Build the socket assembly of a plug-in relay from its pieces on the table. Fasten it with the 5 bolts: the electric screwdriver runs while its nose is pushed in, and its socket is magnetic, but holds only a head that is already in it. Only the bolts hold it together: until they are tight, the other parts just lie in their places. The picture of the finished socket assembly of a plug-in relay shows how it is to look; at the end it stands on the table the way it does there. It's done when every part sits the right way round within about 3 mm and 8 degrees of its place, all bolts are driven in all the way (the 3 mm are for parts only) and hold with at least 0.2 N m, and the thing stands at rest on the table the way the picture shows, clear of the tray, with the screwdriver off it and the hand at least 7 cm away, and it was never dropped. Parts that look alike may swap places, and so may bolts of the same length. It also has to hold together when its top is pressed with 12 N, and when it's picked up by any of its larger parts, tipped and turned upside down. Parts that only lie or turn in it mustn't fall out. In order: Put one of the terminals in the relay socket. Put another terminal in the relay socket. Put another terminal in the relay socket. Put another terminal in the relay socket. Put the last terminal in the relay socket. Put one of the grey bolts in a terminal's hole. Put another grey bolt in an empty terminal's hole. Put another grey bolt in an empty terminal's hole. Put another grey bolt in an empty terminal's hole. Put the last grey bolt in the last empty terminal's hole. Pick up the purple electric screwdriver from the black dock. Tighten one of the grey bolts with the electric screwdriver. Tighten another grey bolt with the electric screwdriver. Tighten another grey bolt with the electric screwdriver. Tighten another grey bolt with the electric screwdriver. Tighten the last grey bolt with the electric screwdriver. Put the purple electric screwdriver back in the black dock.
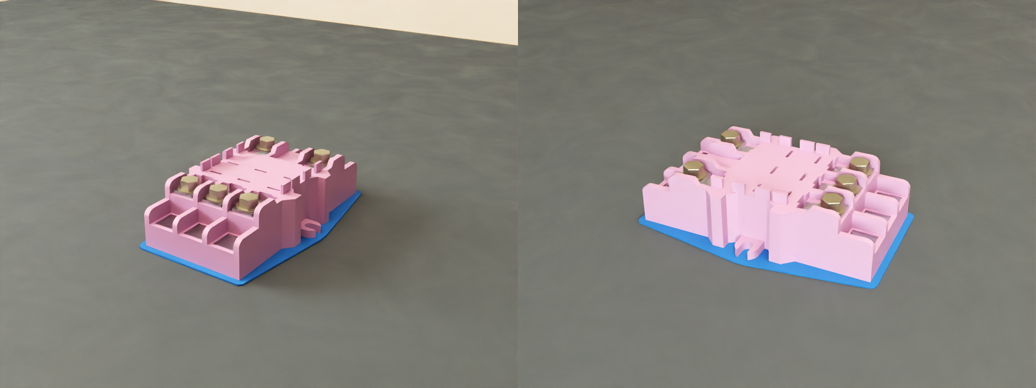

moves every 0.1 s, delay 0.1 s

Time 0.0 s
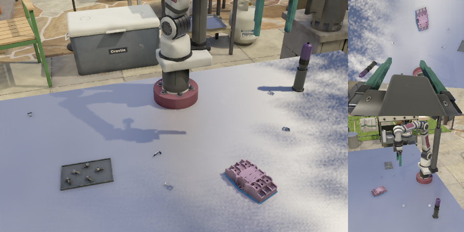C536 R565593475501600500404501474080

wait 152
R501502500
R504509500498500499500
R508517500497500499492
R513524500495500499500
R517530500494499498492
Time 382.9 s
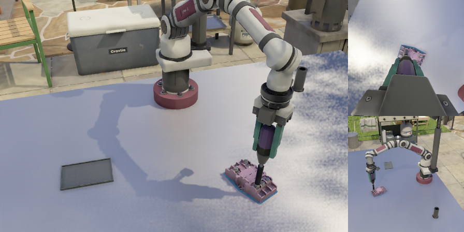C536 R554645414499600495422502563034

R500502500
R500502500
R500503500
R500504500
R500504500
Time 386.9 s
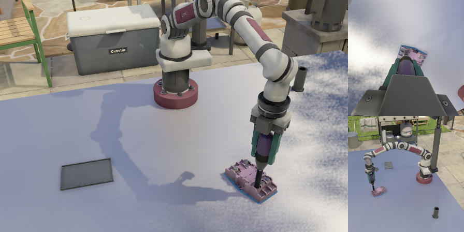C536 R554649413501600500422501563034

hold
hold
hold
hold
hold
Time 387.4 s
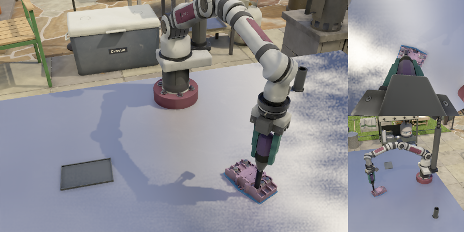C536 R554649413501600500422501563034

hold
hold
hold
hold
hold
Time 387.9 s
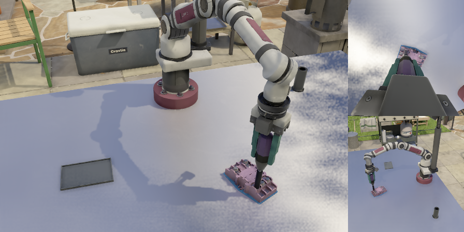C536 R554649413501600500422501563034

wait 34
R500501500
R499498501
R499494501
R499490501500500500500
R500487500
R500488500
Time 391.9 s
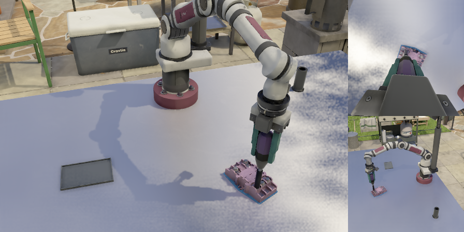C536 R553647413501600499422502563034

R496491504502500500500
R489492511504500499500
R481495518506500499500
R475499524509499499500
R476502524509500499500
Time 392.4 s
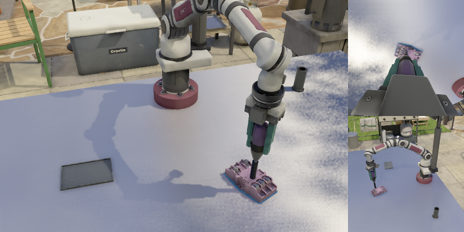C536 R549643417502600504422499563034

R482503518507500499500
R489502510504500500500
R495502504
hold
hold
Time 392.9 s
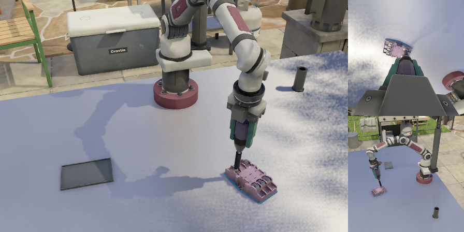C536 R541645424503599514422494562034

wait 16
R499499500
hold
R498500501
hold
hold
